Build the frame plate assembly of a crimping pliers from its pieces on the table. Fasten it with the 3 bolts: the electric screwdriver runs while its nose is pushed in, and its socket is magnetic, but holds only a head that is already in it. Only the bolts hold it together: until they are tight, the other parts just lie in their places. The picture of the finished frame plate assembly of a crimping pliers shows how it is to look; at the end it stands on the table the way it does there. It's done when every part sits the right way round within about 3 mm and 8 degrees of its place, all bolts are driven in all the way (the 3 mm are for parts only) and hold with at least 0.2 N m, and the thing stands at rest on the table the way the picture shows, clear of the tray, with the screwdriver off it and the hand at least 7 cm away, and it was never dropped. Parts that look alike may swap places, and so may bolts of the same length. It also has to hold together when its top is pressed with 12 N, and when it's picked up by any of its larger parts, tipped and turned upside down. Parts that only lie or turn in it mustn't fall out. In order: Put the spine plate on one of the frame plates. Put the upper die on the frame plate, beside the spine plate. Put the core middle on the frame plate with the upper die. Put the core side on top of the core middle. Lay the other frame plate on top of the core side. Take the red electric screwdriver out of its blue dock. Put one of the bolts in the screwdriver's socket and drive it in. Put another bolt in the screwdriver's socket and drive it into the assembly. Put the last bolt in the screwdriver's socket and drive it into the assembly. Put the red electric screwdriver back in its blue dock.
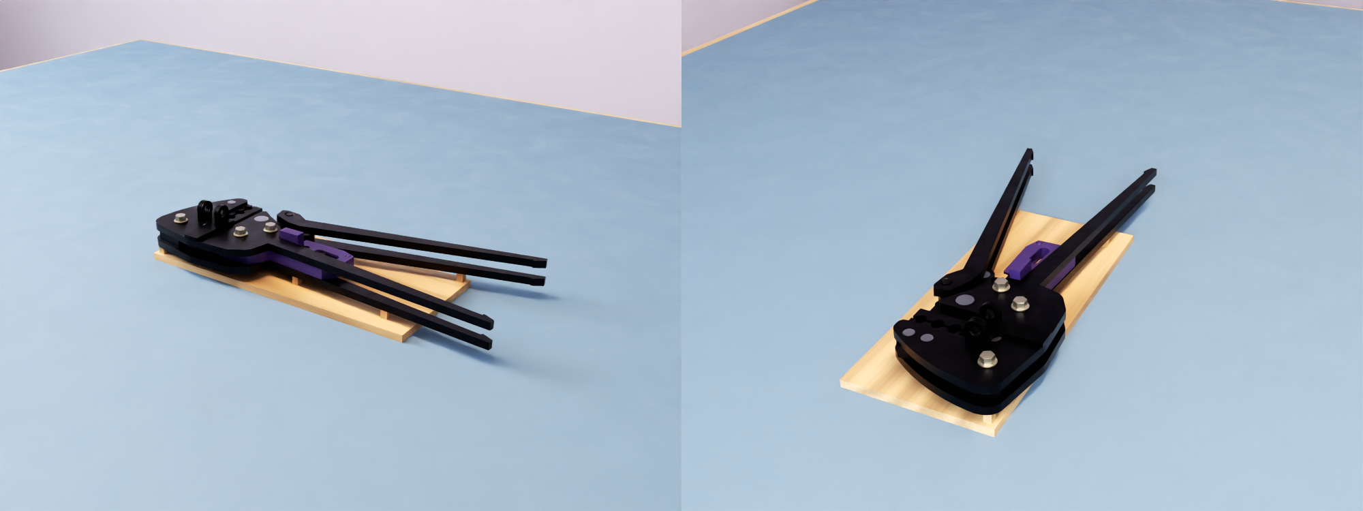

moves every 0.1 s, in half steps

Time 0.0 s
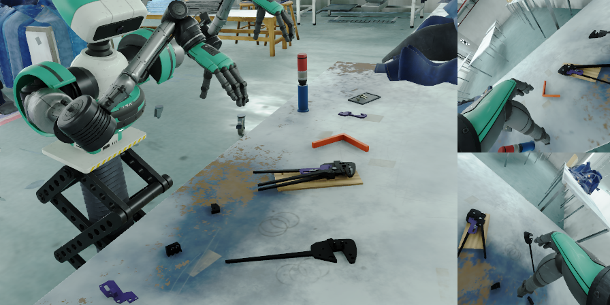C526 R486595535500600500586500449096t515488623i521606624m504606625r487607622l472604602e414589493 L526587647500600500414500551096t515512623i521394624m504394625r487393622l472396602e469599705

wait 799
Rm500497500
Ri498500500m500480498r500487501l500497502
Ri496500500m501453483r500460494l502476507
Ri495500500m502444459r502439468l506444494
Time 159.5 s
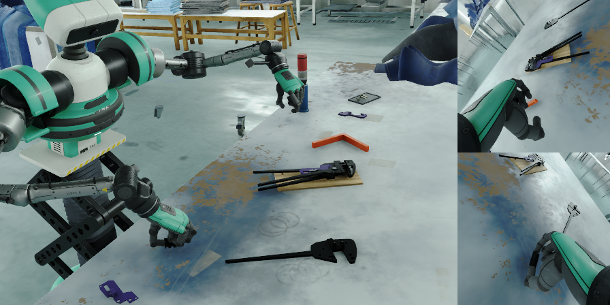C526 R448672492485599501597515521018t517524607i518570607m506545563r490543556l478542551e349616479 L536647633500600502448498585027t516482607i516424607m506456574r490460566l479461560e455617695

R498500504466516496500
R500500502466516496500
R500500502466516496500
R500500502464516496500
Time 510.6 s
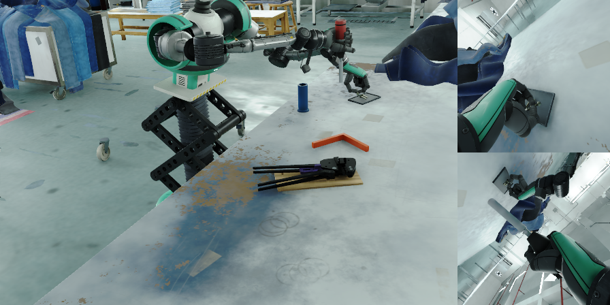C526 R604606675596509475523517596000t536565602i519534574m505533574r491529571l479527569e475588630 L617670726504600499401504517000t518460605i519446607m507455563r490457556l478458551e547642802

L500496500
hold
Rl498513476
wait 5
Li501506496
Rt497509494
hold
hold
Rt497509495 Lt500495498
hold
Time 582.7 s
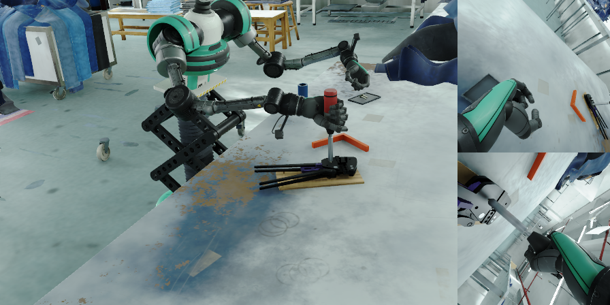C526 R569634565558511419579518559000t537565602i519534573m506533573r491528570l479527569e450630629 L610656714448530420418455536005t518468607i518438608m507456574r490460566l479461560e539652796

R498506502498498502500
R498506500
hold
hold
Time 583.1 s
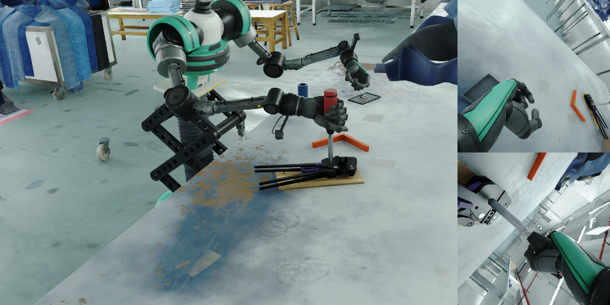C526 R569634565559511420578518560000t537565602i519534573m506533573r491528570l479527569e450630629 L610656714448530420418455536005t518468607i518438608m507456574r490460566l479461560e539652796

hold
Rm499509481
Rl498514479
R498508500
hold
R498510500
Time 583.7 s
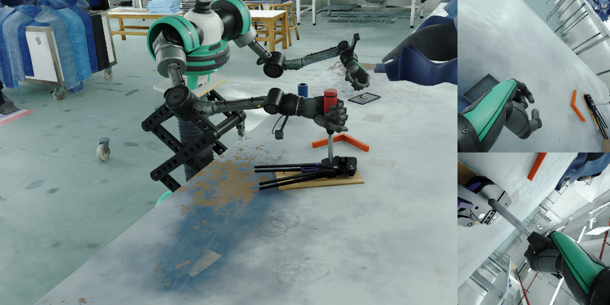C526 R569634565559511420578518560000t537565602i519534573m505533573r491528570l479527569e450630629 L610656714448530420418455536005t518468607i518438608m507456574r490460566l479461560e539652796

Rr498512479
R500510500
R500510500
R498510500
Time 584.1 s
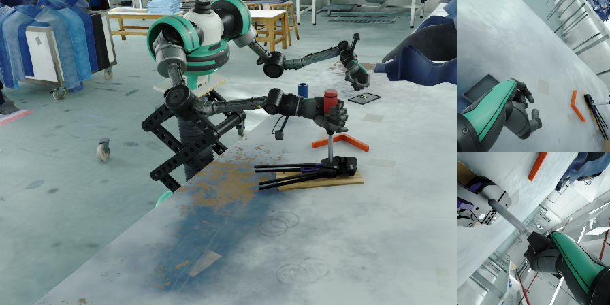C526 R569634565559511420578518560000t537565602i519534573m505533573r491528570l479527569e450630629 L610656714448530420418455536005t518468607i518438608m507456574r490460566l479461560e539652796

R498510500
R498510500
Rm500510481
R498510500
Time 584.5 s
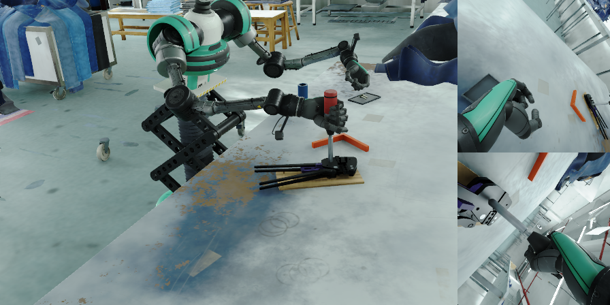C526 R569634565559511420578518560000t537565602i519534573m505533573r491528570l479527569e450630629 L610656714448530420418455536005t518468607i518438608m507456574r490460566l479461560e539652796

R500512500
hold
hold
hold
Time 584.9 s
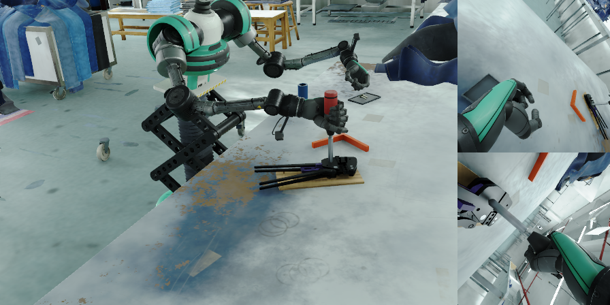C526 R570635565559511420578518560000t537565602i519534574m505533573r491528570l479527569e450631629 L610656714448530420418455536005t518468607i518438608m507456574r490460566l479461560e539652796

R498510500
hold
R498512500t497508495
hold
hold
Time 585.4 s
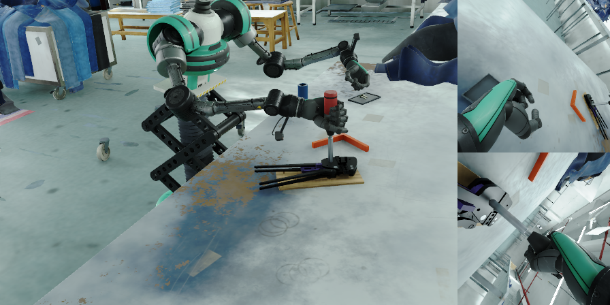C526 R569635565559511420578517560000t537565602i519534573m505533573r491528570l479527569e450631629 L610656714448530420418455536005t518468607i518438608m507456574r490460566l479461560e539652796

Rr499512479
hold
hold
hold
hold
hold
hold
Rl499513478
hold
hold
hold
hold
Rt497509495
hold
hold
hold
Rl498513478
hold
hold
hold
hold
hold
Rt497509494
hold
Rl498514479
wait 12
R498510500
R498498500
R498480500
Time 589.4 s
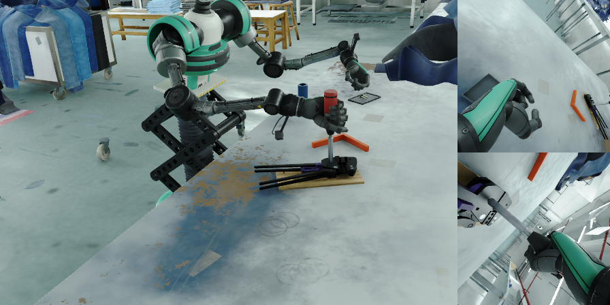C526 R569634565559511420578518560000t537565602i519534574m505533573r491528570l479527569e450630629 L610656714448530420418455536005t518468607i518438608m507456574r490460566l479461560e539652796

R498462500
R496440502
R496432502
R498448502
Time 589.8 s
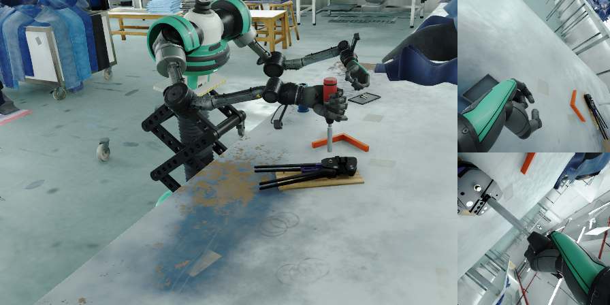C526 R569624565559510420578518560000t537565602i519534573m506533573r491528570l479527569e450628627 L610656714448530420418456536005t518468607i518438608m507456574r490460566l479461560e539652796

R500468500
Rl499514478
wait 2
R498496502
Rl498513479
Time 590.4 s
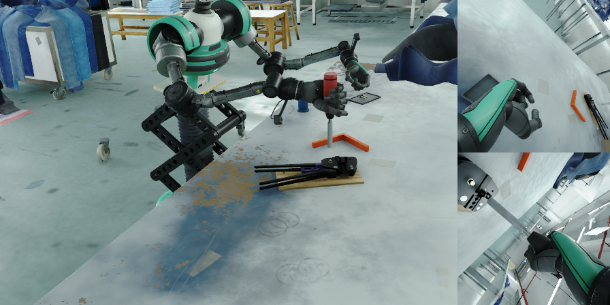C526 R569621565559510420578519560000t537565602i519534573m506533573r491528570l480527569e450626627 L610656714448530420418455536005t518468607i518438608m507456574r490460566l479461560e539652796

hold
hold
hold
hold
hold
hold
Rl498513479
hold
hold
hold
hold
hold
hold
Rr498511479
hold
hold
hold
hold
hold
hold
hold
hold
Rm500510482
hold
hold
hold
hold
hold
hold
hold
hold
hold
Rr499512479
Rm499510482
hold
hold
hold
Rl499514478
hold
hold
hold
Rl498513478
hold
hold
hold
hold
hold
hold
hold
hold
Rl498513479
hold
Rm500509481
hold
hold
hold
Ri502510479
hold
hold
hold
hold
Rt498509495
hold
hold
Rt497509494
hold
hold
Rr498511479
hold
hold
hold
hold
hold
hold
Rm499510482l499514478
hold
Rt496509494
hold
hold
hold
Rl498513479
Rm500510482
Rt497508495
hold
hold
hold
hold
Rr499512479
hold
hold
hold
Rl498513479
hold
hold
hold
hold
hold
hold
hold
hold
hold
hold
hold
hold
Ri501510478
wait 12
Ri502510479
hold
Rr498511479
hold
hold
hold
hold
Rm499510482l499514478
hold
hold
hold
Rl498513478
hold
hold
hold
hold
hold
hold
hold
Rr499512479
Rm500510482
hold
Rl498513479
hold
hold
hold
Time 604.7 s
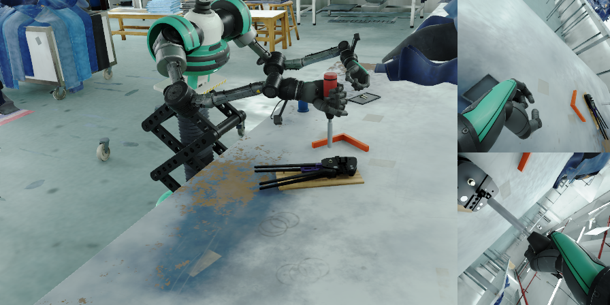C526 R569621565559510420578519560000t537565602i519534573m506533573r491528570l479527569e450626627 L610656714448530420418455536005t518468607i518438608m507456574r490460566l479461560e539652796

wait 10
B501500497
B505500485
B512501467
B518501451
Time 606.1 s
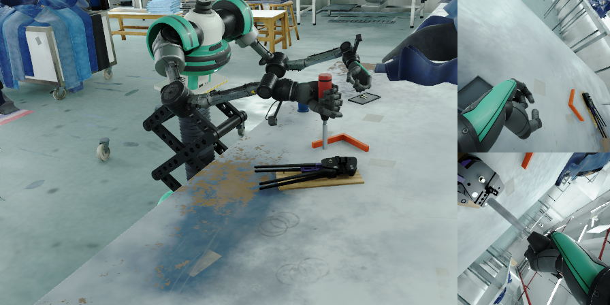C526 R562621559555510417581519556000t537565602i519534573m506533573r491528570l479527569e446626626 L610656706445530422420456540005t518468607i518438608m507456574r490460566l479461560e543652791

R502504496502500502500 B521501442
B522500440
B520500446
B515501459
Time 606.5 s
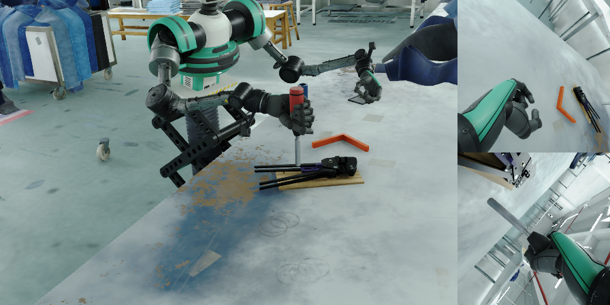C526 R537622537540510409589519542000t537565602i519534573m506533573r491528570l479527569e434626623 L609657674432530433428455553005t518468607i518438608m507456574r490460566l479461560e557652770

B508501477
Rl499514478
hold
hold
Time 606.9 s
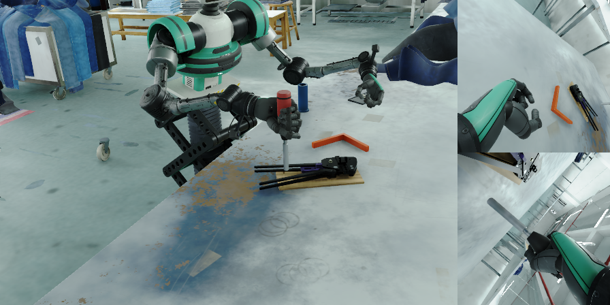C526 R530621534537510408591519538000t537565602i519534573m506533573r491528570l480527569e430626623 L607656667430530436430455556005t518468607i518438608m507456574r490460566l479461560e559652765

hold
hold
hold
Rl498513479
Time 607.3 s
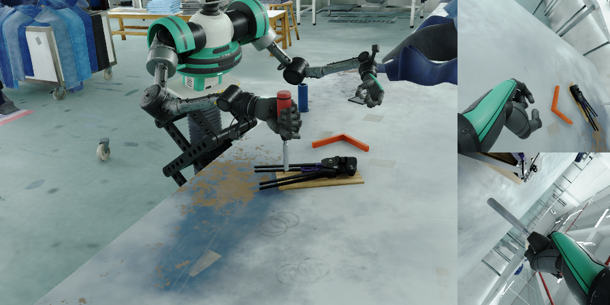C526 R530622533537510407591519538000t537565602i519534573m506533573r491528570l480527569e431626623 L607656667430530436430455555005t518468607i518438608m507456574r490460566l479461560e559652765

hold
hold
Ri502510478
hold
hold
hold
hold
hold
hold
Rr498511479
hold
hold
Rl498513479
hold
hold
hold
hold
hold
Rt498508496
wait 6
Rt497509494
Rr499512479
Ri502510479
hold
hold
hold
Rt496509494
L500494502500502500500
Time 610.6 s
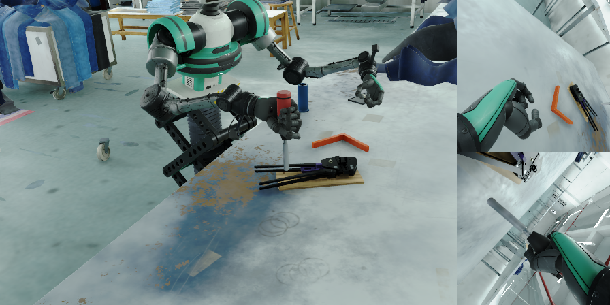C526 R530622534537510407591519538000t537565602i520534573m506533573r491528570l479527569e431626623 L607656667430530435430455555005t518468607i518438608m507456574r490460566l479461560e559652765

L501480506498506496500
L505462511495512491500
L506444517491520487500
Rt497508495 L507436523490526485500
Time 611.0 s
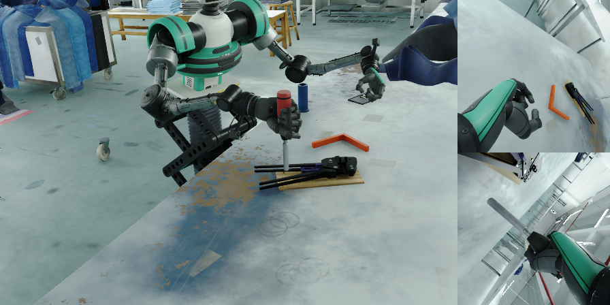C526 R530622534537510407591519538000t537565602i520534573m506533573r491528570l479527569e431626623 L608650669426532441433461563005t518468607i518438608m507456574r490460566l479461560e563649764

Rm499510482 L509436525488528483500
L509444527488530481500t500499500
L509450525488532481500t500496498i501504498m500500499r500500499l500500499
L507454523488532481500t500491496i501509496m500500497r500500497l500500498
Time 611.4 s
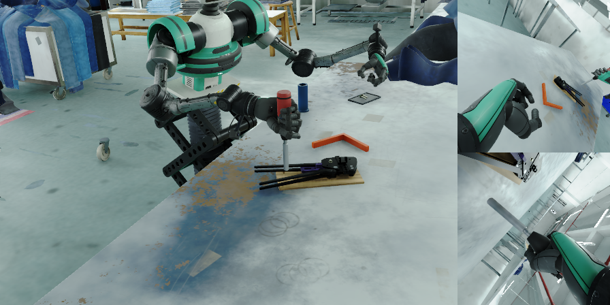C526 R530622534537510407591519538000t537565602i520534573m505533573r491528570l479527569e431626623 L610638675420538455444476579004t518466606i518439608m507456574r490460566l479461559e569642762

L507458525488532481500t501487493i502513493l500500497
L507464525488532481500i502509496m500500497r500500497l501500497
L507468525488530481500t499506503i499494504m500500502r500500502l500500502
Rl499514478 L507470523490530481500r500500502l500500502
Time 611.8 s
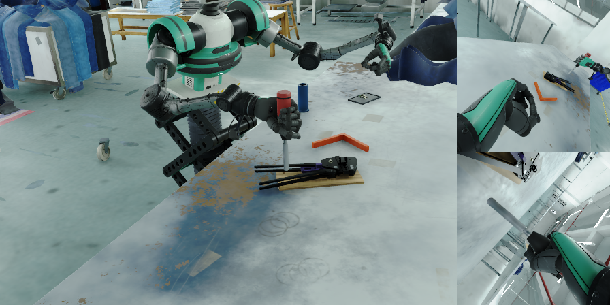C526 R530622534537510407591519538000t537565602i520534573m505533573r491528570l479527569e431626623 L611630681417547470461490592000t518459603i520447605m507457571r490460563l479461557e575634759

L507474525490532481500l500500503
L507476525488532481500r500500502
L505478525488530481500
L505480525488530481500r500500501e519454492
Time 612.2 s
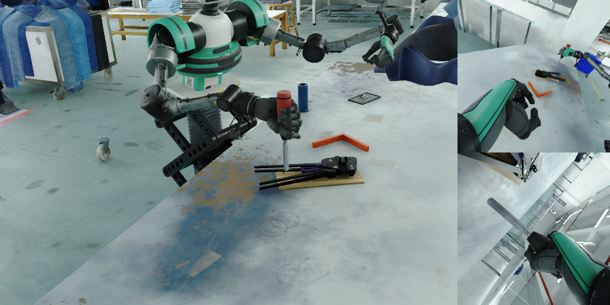C526 R530622534537510407591519538000t537565602i520534573m505533573r491528570l480527569e431626623 L613626686419557485483502598002t517465606i518441608m507456574r490460566l479461560e579625755

Ri501510479m500510482 L505482525488532481500e520448498
Rl498513479 L507484525488532481500
L507488525488530481500e515452494
L505490525488530481500
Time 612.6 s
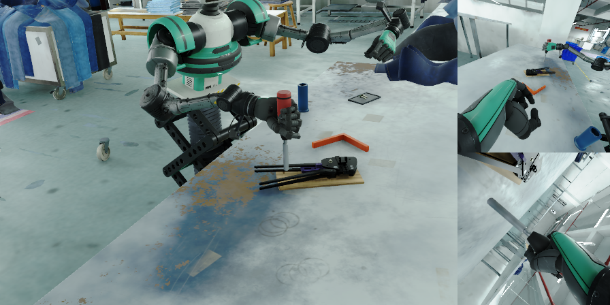C526 R530622534537510407591519538000t537565602i519534573m506533573r491528570l479527569e431626623 L614623692426567497507512599002t517466606i518441608m507456574r490460566l479461560e582615754

L505494527490532481500e512450501
L503498527490532481500e513446508
L505500529488530481500e511446511
Rt497507496 L503502527488530481500e505448507
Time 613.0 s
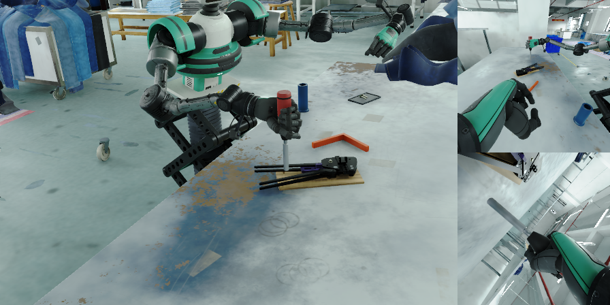C526 R530621533537510407591519538000t537565602i519534573m506533573r491528570l479527569e431626623 L616623698437577507531517593002t517466606i518441608m507456574r490460566l479461560e585604755

L503508527488530481500e504452502
L505512527488530481500e504458500
L507514529490530481500e502462500
Ri502510479 L507516529490532481500e502470502
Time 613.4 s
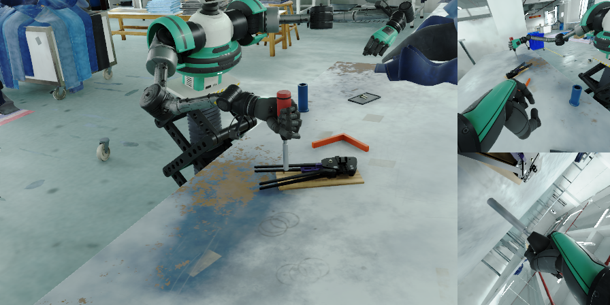C526 R530622534537510407591519538000t537565602i519534573m506533573r491528570l479527569e431626624 L618625703451586513554518582002t517466606i518441608m507456574r490460566l479461560e585595756

Rr498511479 L505516529488532481500
L505520529488532481500e502488514
Rl498513479 L505522529490532481500
L503526529490530481500
